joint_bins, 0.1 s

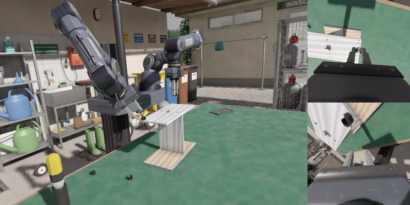R joints 61 29 26 110 6 57 -6, 340 -301 208, 0 67 -74, -57 -61 -55, 32. L joints -2 66 62 92 113 -79 -90, 407 -86 255, 0 -6 -100, -13 99 -6, 19. Torso joints 594. Base. Camera 929 -908 436, -61 76 -23, 79 61 -7

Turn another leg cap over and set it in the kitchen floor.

126 126 119 128 119 119 137 74 126 131 125 127 126 128 130 0 128 128 128 128
